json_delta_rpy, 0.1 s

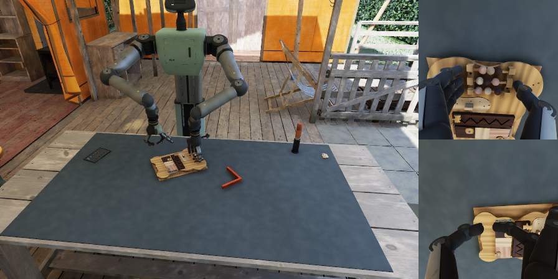R 439 -124 99, 1 -2 -100, -51 86 -2, 14, tips 0 -17 129, 23 102 129, 0 15 130, -23 101 131. L 441 129 41, 0 1 -100, 86 50 0, 92, tips 0 56 145, 23 -54 147, 0 -54 146, -23 -54 146. Base. Camera 1808 359 987, -85 -9 -52, -10 99 0

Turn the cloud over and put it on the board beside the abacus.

{"left": {"position": {"x": 0.1, "y": 0.0, "z": 6.6}}}
